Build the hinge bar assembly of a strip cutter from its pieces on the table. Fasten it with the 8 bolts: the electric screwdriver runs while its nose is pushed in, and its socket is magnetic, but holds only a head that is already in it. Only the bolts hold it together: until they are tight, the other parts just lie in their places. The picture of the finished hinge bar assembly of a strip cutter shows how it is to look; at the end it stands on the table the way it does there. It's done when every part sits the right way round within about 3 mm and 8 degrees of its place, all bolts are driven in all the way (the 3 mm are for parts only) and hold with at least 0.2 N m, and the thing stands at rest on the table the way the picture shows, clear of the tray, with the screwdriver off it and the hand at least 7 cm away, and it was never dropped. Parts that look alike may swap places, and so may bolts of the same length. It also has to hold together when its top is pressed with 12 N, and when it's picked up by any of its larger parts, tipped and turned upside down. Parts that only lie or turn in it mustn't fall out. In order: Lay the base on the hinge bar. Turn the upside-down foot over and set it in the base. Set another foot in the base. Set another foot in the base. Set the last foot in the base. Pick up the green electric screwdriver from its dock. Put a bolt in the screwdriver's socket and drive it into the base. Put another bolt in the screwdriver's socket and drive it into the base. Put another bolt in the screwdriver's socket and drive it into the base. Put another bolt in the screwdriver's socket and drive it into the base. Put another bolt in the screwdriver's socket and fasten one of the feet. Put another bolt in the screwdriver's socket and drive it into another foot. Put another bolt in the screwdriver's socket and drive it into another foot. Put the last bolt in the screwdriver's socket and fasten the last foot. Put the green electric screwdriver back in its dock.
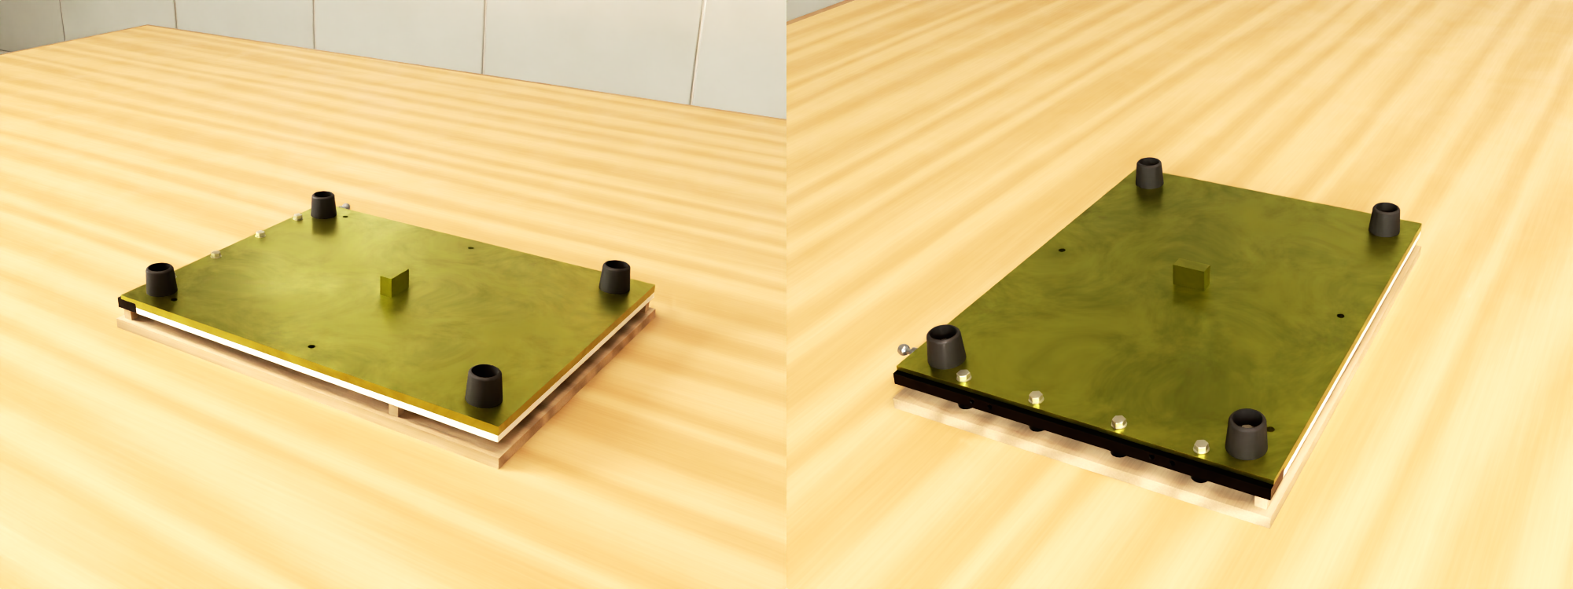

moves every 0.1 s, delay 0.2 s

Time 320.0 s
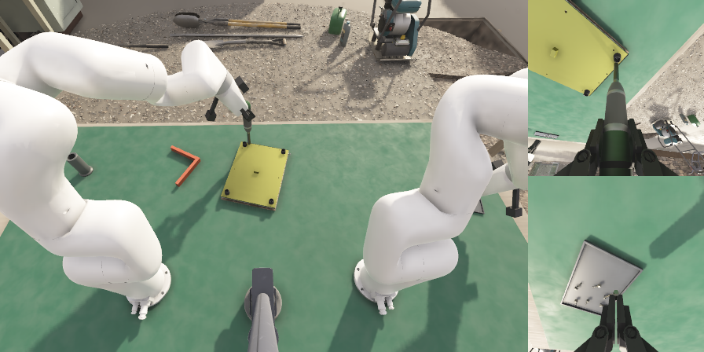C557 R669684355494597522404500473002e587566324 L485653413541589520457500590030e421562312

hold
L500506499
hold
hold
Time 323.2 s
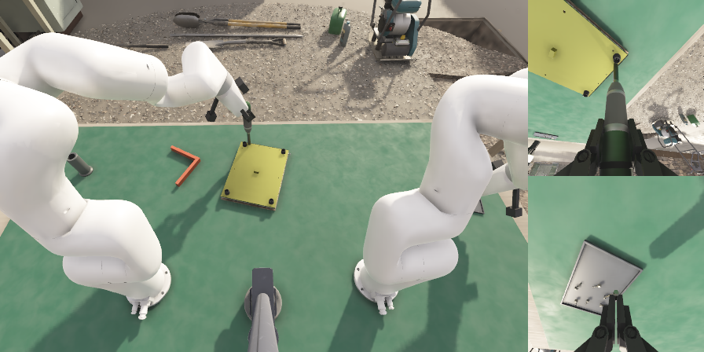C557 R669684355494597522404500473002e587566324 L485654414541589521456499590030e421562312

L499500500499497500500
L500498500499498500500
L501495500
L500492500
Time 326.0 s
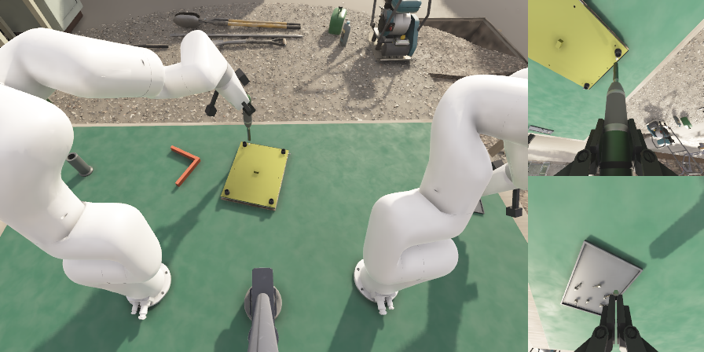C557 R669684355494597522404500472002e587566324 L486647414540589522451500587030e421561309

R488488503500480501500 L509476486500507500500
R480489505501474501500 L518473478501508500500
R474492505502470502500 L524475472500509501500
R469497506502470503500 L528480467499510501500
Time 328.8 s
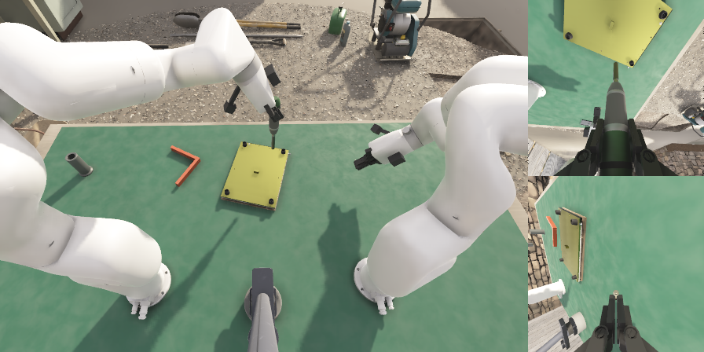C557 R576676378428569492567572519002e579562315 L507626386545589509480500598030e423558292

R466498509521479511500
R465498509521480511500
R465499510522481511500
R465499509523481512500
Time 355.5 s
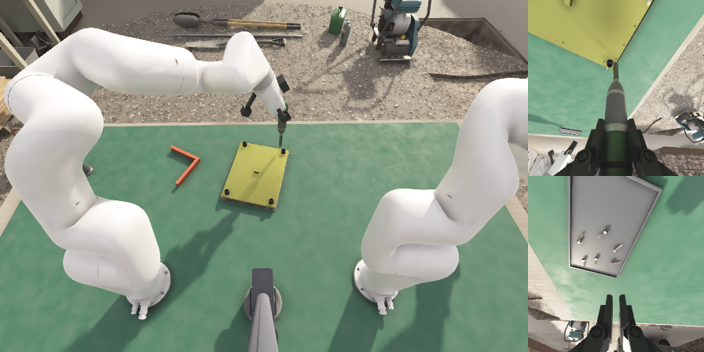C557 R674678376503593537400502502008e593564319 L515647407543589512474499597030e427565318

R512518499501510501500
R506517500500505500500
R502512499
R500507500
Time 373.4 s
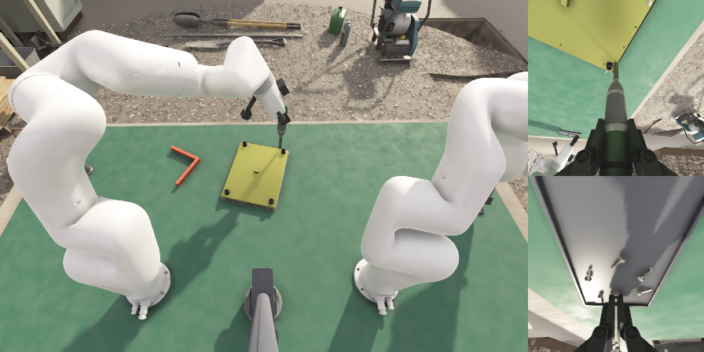C557 R680692375508593536402501520003e598572330 L515651407543589512474499597030e427566320

R500485500
R500486500
R500489500
R500491500
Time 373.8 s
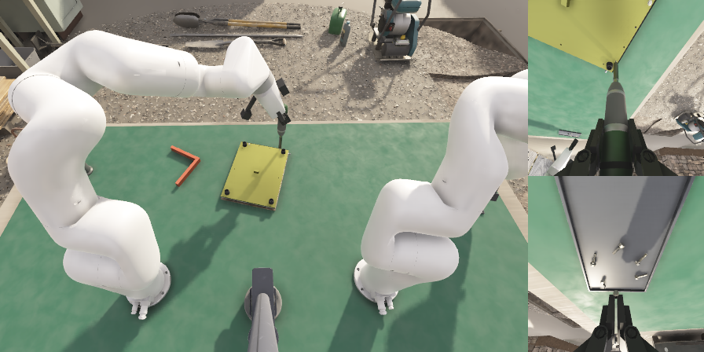C557 R680686375508593536402501520003e596569326 L515650407543589512474499597030e428566320

R500496499
hold
hold
hold
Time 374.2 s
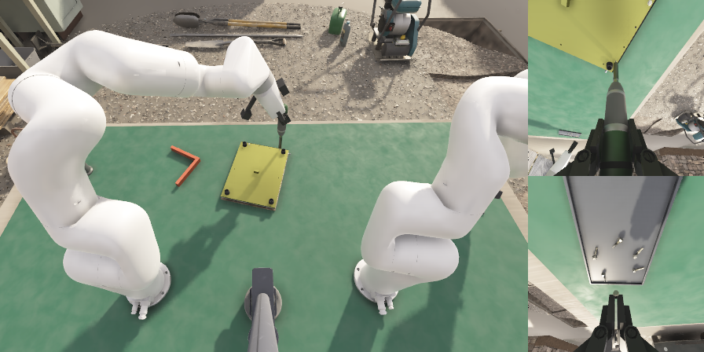C557 R680683375508593536402501520003e596568325 L515650407543589512474499597030e428566320

R500500500
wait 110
L500500500
L500501500
L500503500
L500504500
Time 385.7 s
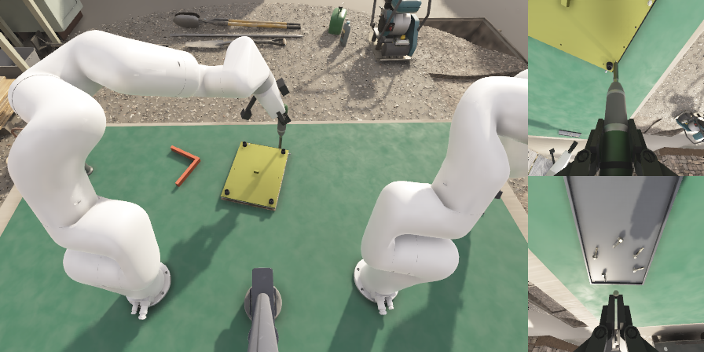C557 R680683375508593536402501520003e596568325 L515651407543589512474499597030e428566320

L500504500
L499503499
L499504499
L499505499
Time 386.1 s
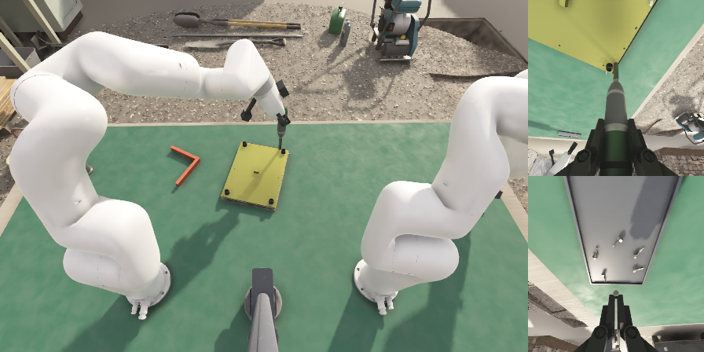C557 R680683375508593536402501520003e596568325 L515652407543589512474499597030e428566320

L499506500
L499507500
L499506499
hold
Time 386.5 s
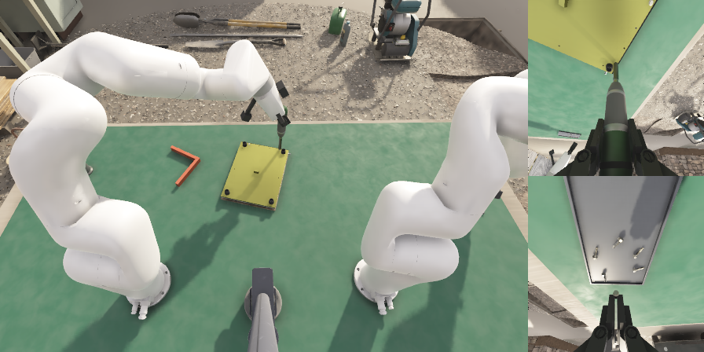C557 R680683375508593536402501520003e596568325 L515653407544589512474499597030e428566320

hold
L498506498
hold
L499506499
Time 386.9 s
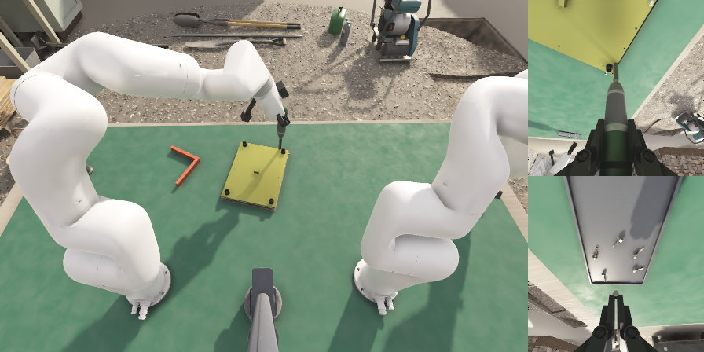C557 R680683375508593536402501520003e596568325 L515653407544589512474499597030e428566320

hold
L500506499
hold
hold
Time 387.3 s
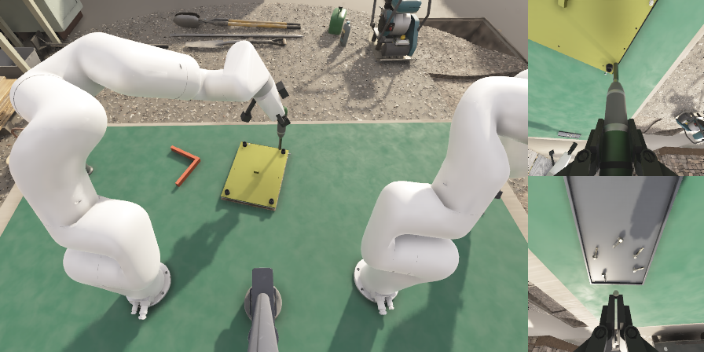C557 R680683375508593536402501520003e596568325 L515653407544589512474499597030e428566320

hold
L499506499
hold
hold
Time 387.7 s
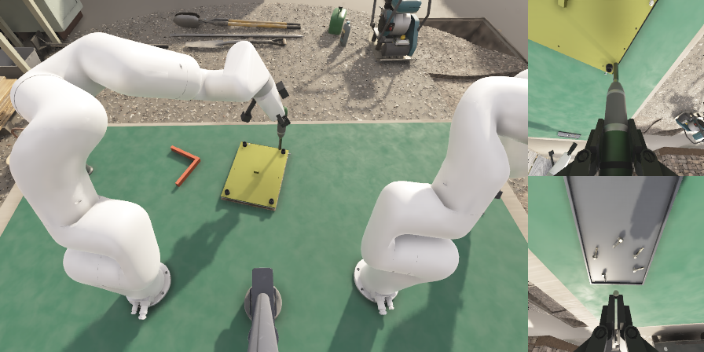C557 R680683375508593536402501520003e596568325 L515653407543589512474499597030e428566320

hold
L499506499
hold
L499506499
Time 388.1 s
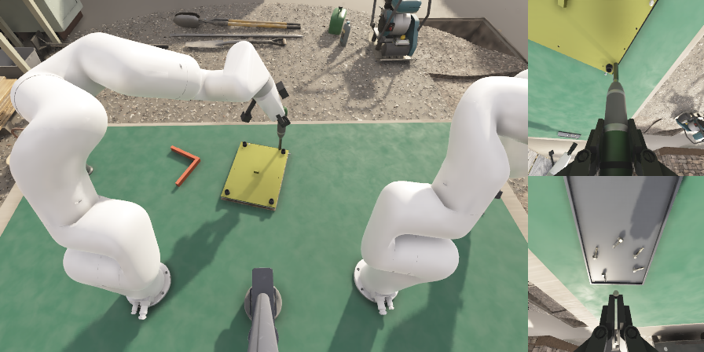C557 R680683375508593536402501520003e596568325 L515653407544589512474499597030e428566320

hold
L499507498
hold
L499506499
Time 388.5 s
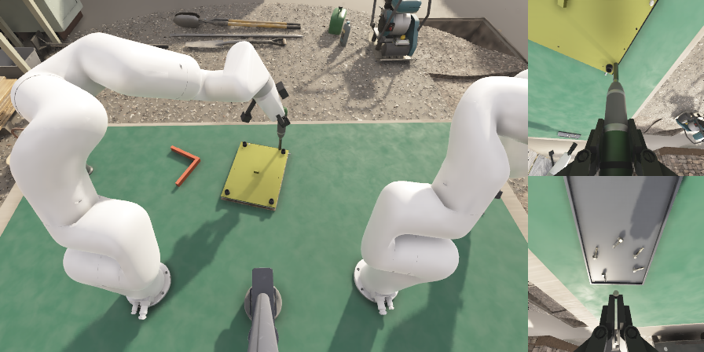C557 R680683375508593536402501520003e596568325 L515653407544589512474499597030e428566320

hold
hold
L499506499
hold
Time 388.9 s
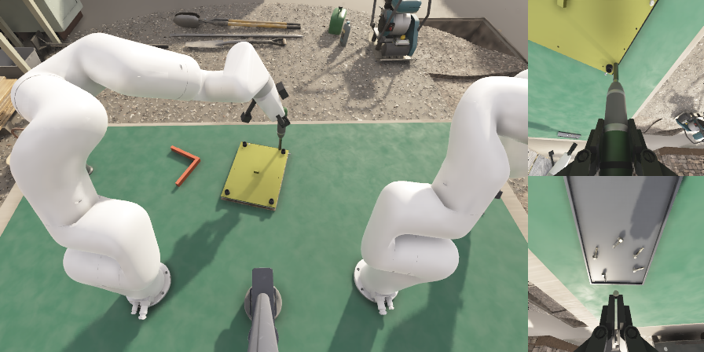C557 R680683375508593536402501520003e596568325 L515653407544589512474499597030e428566320

hold
hold
L500506498
hold
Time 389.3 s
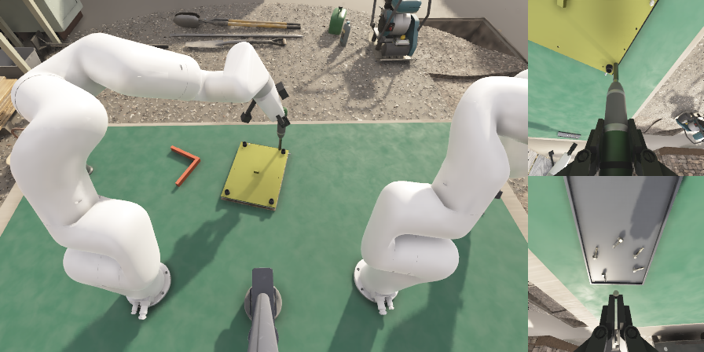C557 R680683375508593536402501520003e596568325 L515654407544589512474499597030e428567320

hold
L499506499
hold
hold
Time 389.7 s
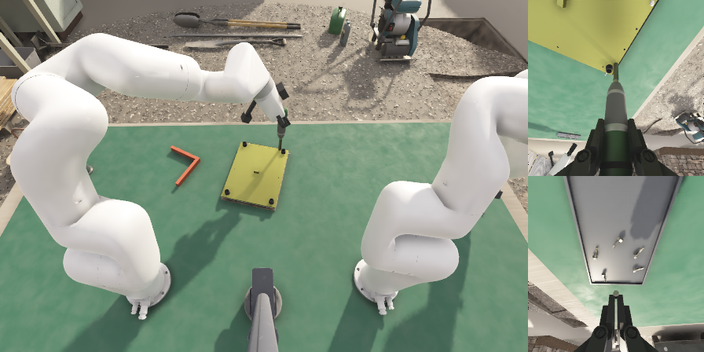C557 R680683375508593536402501520003e596568325 L515654406543589513474499597030e428567320

hold
hold
L499505499
hold
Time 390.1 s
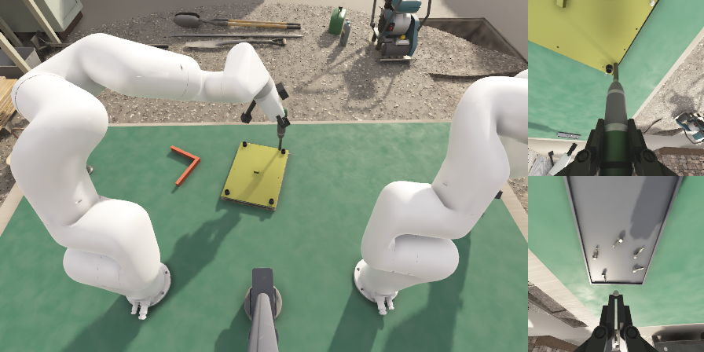C557 R680683375508593536402501520003e596568325 L515654407544589513474499597030e428567320

hold
hold
hold
hold
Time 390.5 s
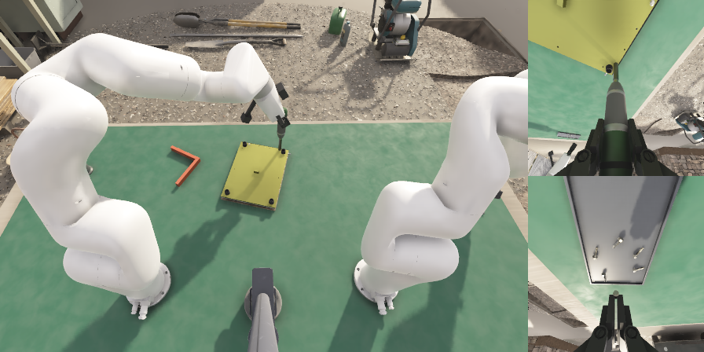C557 R680683375508593536402501520003e596568325 L515654407544589512474499597030e428567320

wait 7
L499504500499498500500
L499502500500497500500
L500500499500497500500
L500500500500497500500
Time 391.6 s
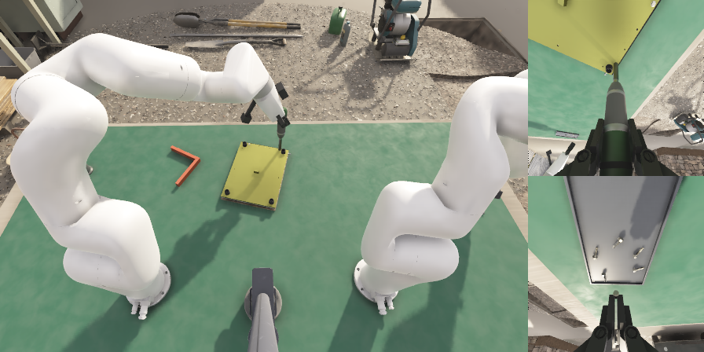C557 R680683375508593536402501520003e596568325 L515654407544589513472500596030e428566320

L501499500
L501496500500499500500
L501493500
L500487500
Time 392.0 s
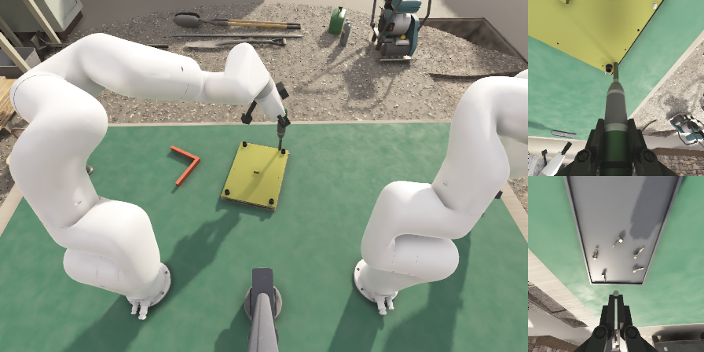C557 R680683375508593536402501520003e596568325 L515653407543589515469499595030e428566319

L500482501
L499486501
L499490500
hold
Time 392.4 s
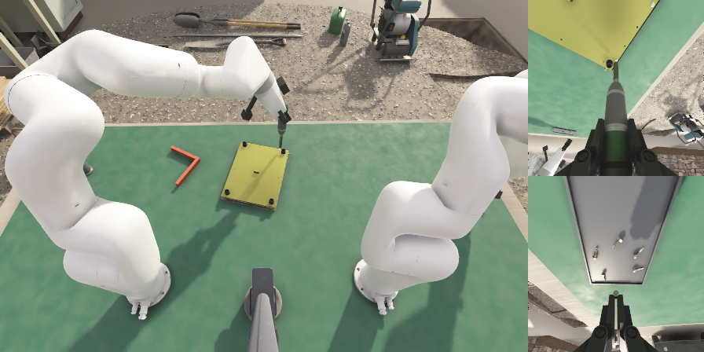C557 R680683375508593536402501520003e596568325 L515648407543589515468499595030e428565318

L500496501
hold
hold
hold
hold
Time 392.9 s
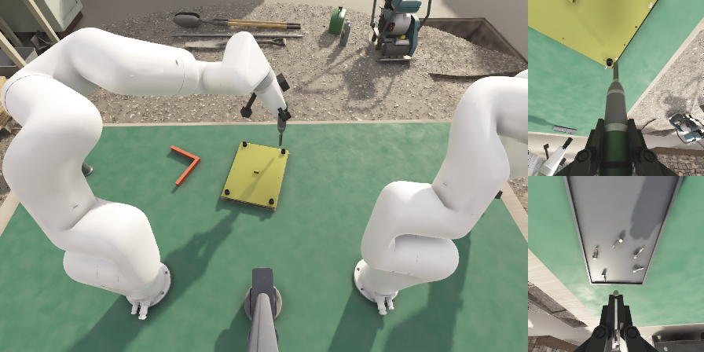C557 R680683375508593536402501520003e596568325 L515646407543589515468499595030e428565317

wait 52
R500498500500498500500 L500497499
R500495500499495499500 L500491498500501500500
R498491500498490498500 L498484495500502500500
R492489501497483498500 L495477490500503500500
R486489502496477497500 L492473481500504500500
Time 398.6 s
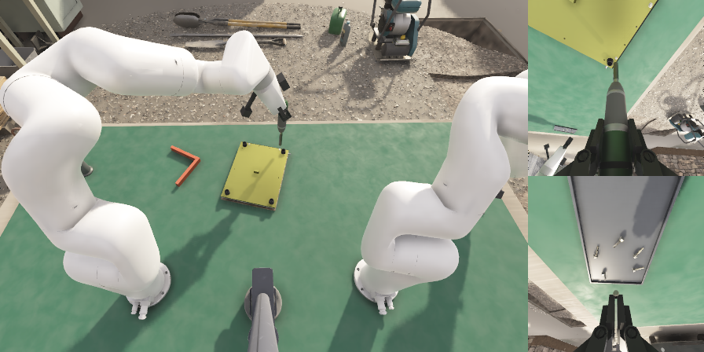C557 R680682375507593536401502515003e595567324 L515644406543589514469499595030e427564315

R480490502495472496500 L490472472500505500500
R473494502495469496500 L488475468500505500500
R470497503496469497500 L488478468500504500500
R467500505496469498500 L491484472499503501500
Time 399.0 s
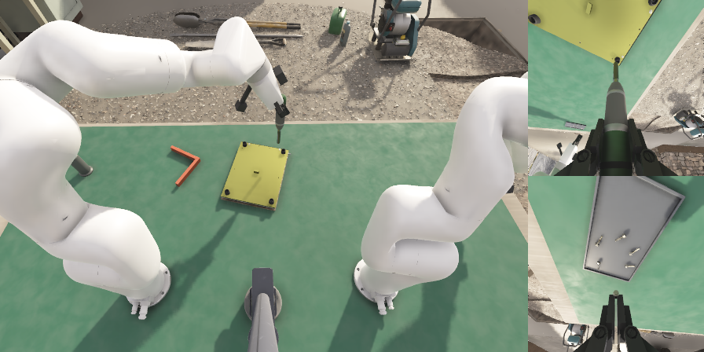C557 R673678376500595531403507478003e593564318 L511633397544589512475499597030e424559302

R466500506497468498500 L494489481499502501500
R466499507498468498500 L497495489
R466499505499469499500 L499498496500501500500
R465499504499468500500
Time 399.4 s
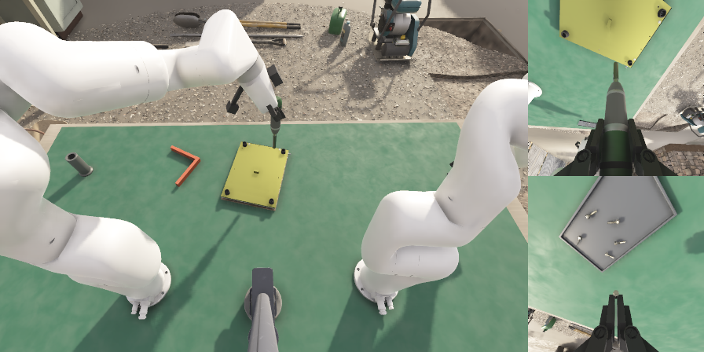C557 R659677378490597524424509436003e591562313 L508627387544589510479499598030e423558292

R465500503500468500500
R467501502501469501500
R469499503501469501500
R468498505502468502500
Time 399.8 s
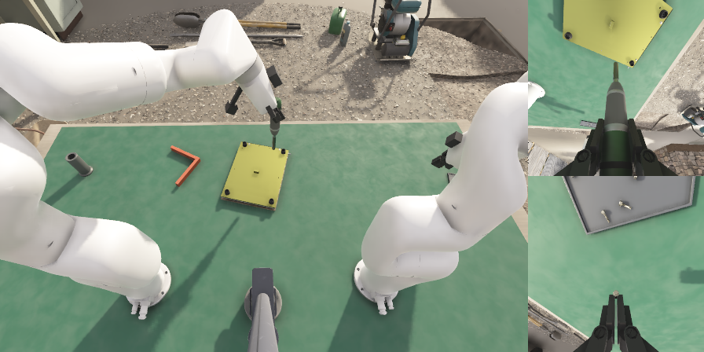C557 R644677379481597517462509408003e590560310 L508627386544589510480499598030e423558292

R468499505503469503500
R468499505503469503500
R468499504504469503500
R469499504505470504500
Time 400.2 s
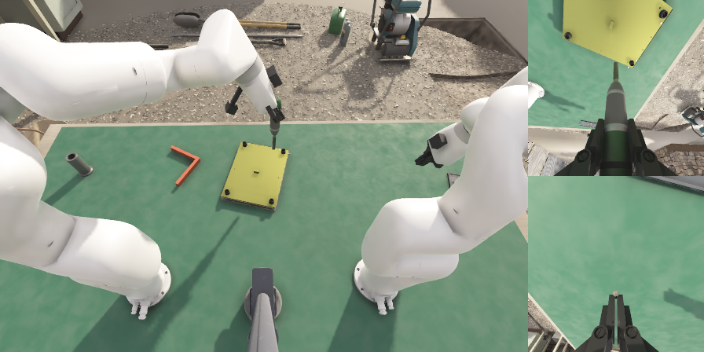C557 R630677381472596509509512401003e588560309 L508627386544589510480499598030e423558292

R467500505505470505500
R464500507506469506500
R467499505506470506500
R468498504507470507500
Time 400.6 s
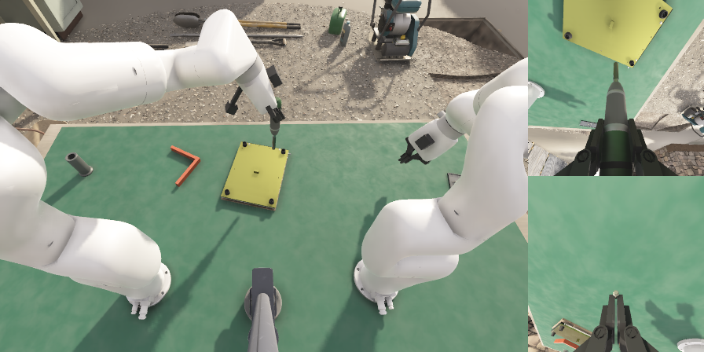C557 R615677383464593501552521417003e587560310 L508627386544589510480499598030e423558292

R465498504508470507500
R468499504508471508500
R468499505509471508500
R469501504509472509500
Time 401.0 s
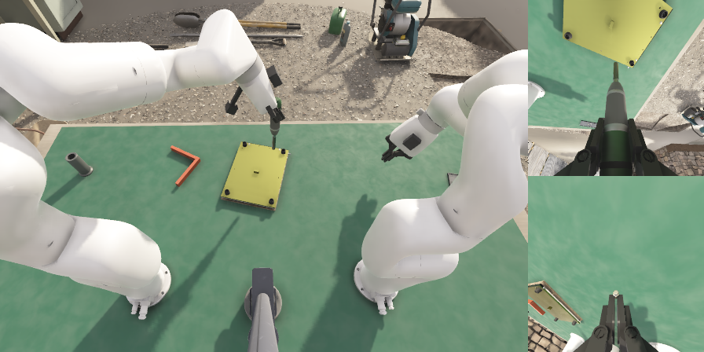C557 R601676385456590493580535451003e586561312 L508627386544589510480499598030e423558292

R467500504510471510500
R466500504511472510500
R467499504511473511500
R465499503512472512500
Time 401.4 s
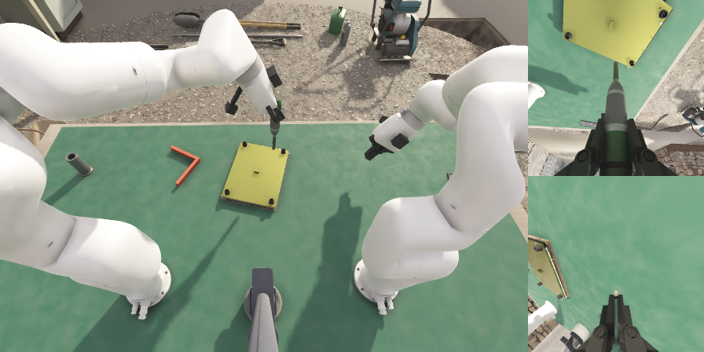C557 R587676387449585485586550494003e584562316 L508627386544589510480499598030e423558292

R468499503512474512500
R467498505513474512500
R468499506513475513500
R468499506513475514500
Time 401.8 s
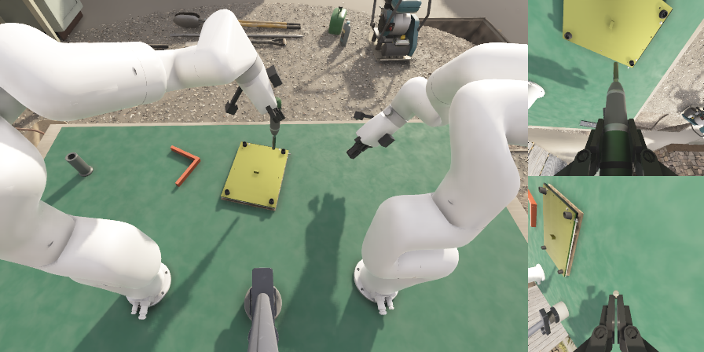C557 R572675388443579477570561538003e583564320 L508627386544589510480499598030e423558292

R469500504514476514500e494507513
R469499504515476514500
R468500504515477515500
R469500505515478516500
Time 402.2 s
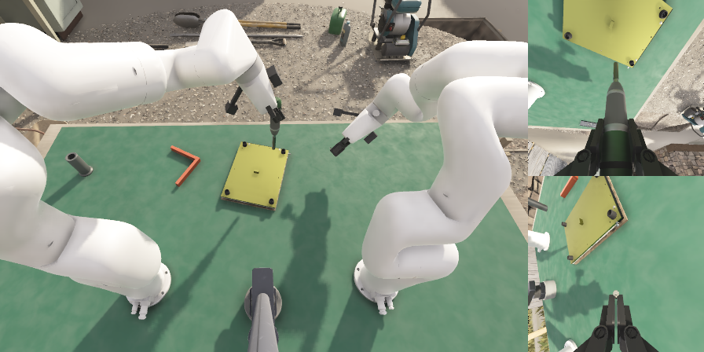C557 R558675391437572470536561571003e581567325 L508627386544589510480499598030e423558292

R468499504515478516500
R466497505516478517500
R466497505517479517500
R468498504517481517500
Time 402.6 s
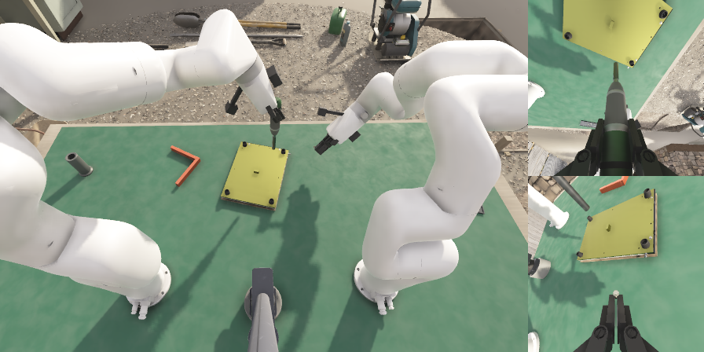C557 R544675393433564463495545589003e580570331 L508627386544589510480499598030e423558292

R467498502517481518500
R469500501515483517500
R471500501512487514500
R470501496508491510500
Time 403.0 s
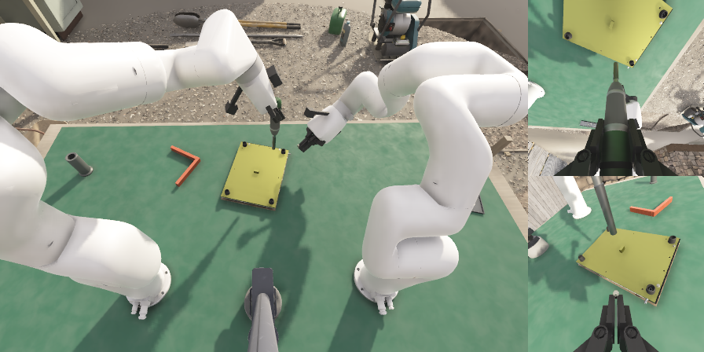C557 R530674394429556458460516590003e579574337 L508627386544589510480499598030e423558292

R473500492505495505500
R475500489503498502500
R480500489501500501500
R485500491
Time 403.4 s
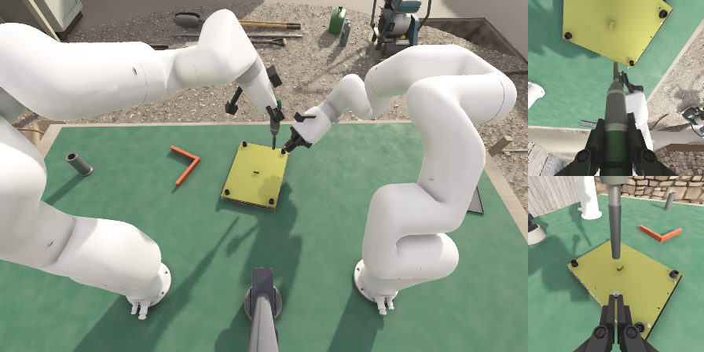C557 R517674392427552455447501585003e577575337 L508627386544589510480499598030e423558292

R489499493
R493499496
hold
hold
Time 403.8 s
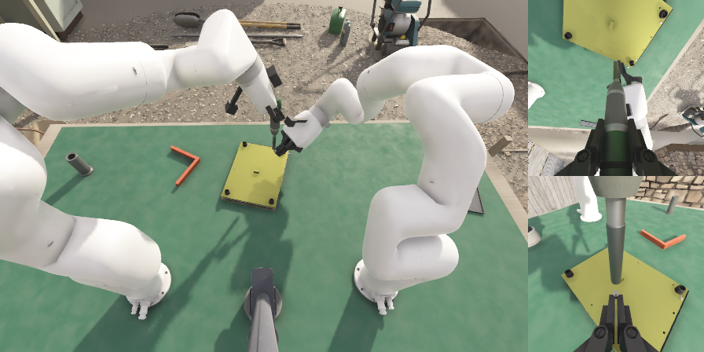C557 R511674388427551455448500585003e575574336 L508627386544589510480499598030e423558292

hold
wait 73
R500499500
R499497500
R499495499
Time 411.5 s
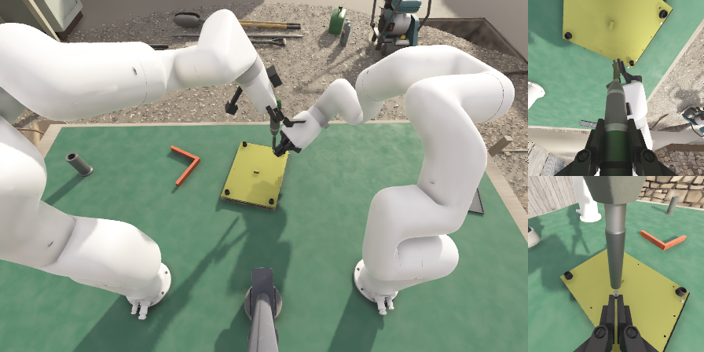C557 R511674388427551455448500585003e575574336 L508627386544589510480499598030e423558292

R499493499
R499492500
R500494501
R500496500
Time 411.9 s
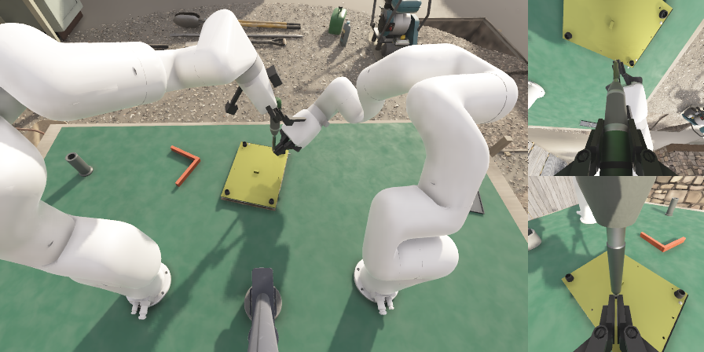C557 R511671388427551455448500585003e575573334 L508627386544589510480499598030e423558292

hold
R499498500
R499499500500502500500
R499499499500505500500
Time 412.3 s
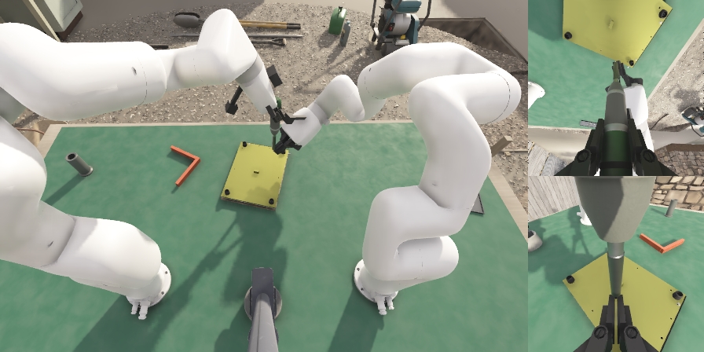C557 R511670388427551455448500585003e575572334 L508627386544589510480499598030e423558292

R500499499500507500500
R500499499500508500500
R500500499500508500500
R500500499500508500500
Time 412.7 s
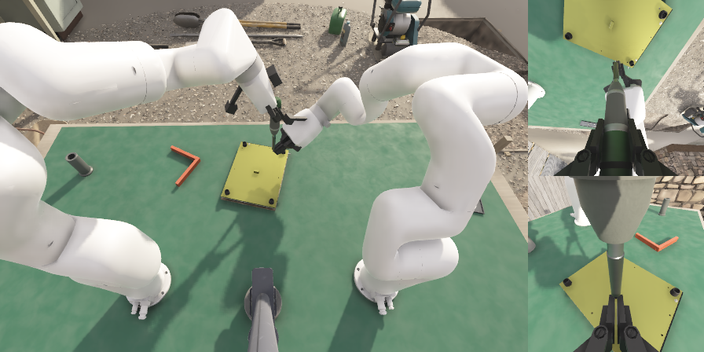C557 R510670387423552462456500590003e576570330 L508627386544589510480499598030e423558292

R501500499500508500500
R501500499500509500500
R500499499500509500500
R500500499500508500500
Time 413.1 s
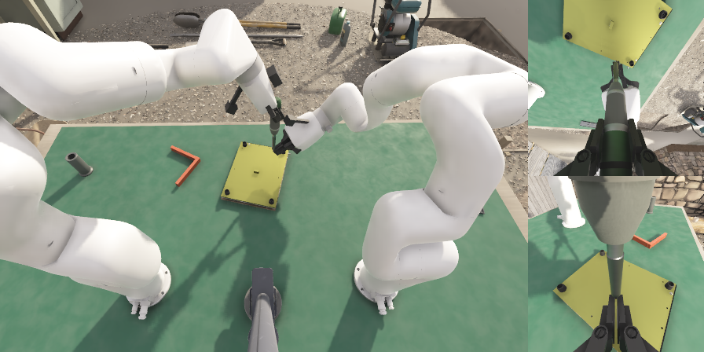C557 R511670387419552472467500595003e576567326 L508627386544589510480499598030e423558292

R500500499500506501500
hold
R500500500500501500500
R500500500
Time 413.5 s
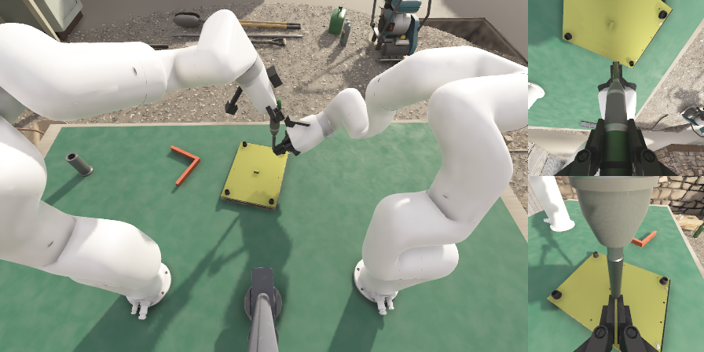C557 R511670387417551479476500597002e577565323 L508627386544589510480499598030e423558292

hold
hold
R500500500 L500499500499500499500
hold
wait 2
